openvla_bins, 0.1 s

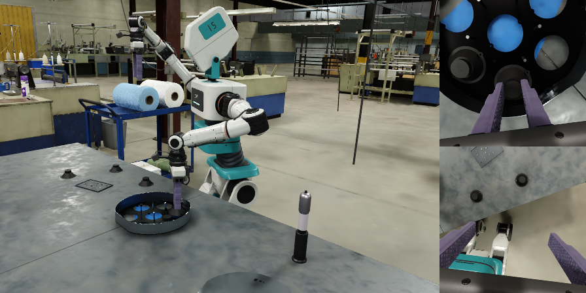R -413 -355 1787, -3 96 26, -34 -26 90, 128. L -168 229 1402, -4 97 26, -22 -26 94, 30. Base. Camera 1409, 3 -96 -27

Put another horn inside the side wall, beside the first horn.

128 128 128 128 128 128 255 128 129 128 128 128 128 43 128 128 128
